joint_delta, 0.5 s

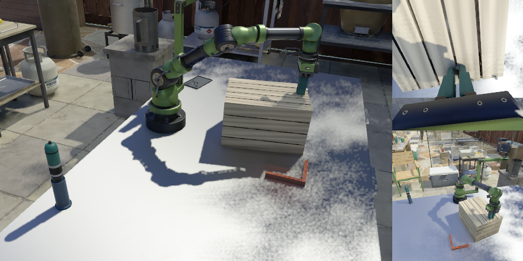R joints 14 50 57 59 -74 107 -13, 515 115 201, 0 0 -100, -19 98 0, 13. Camera 542 -1176 745, -28 81 -51, 94 34 3

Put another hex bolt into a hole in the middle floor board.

R500500500502501498502487
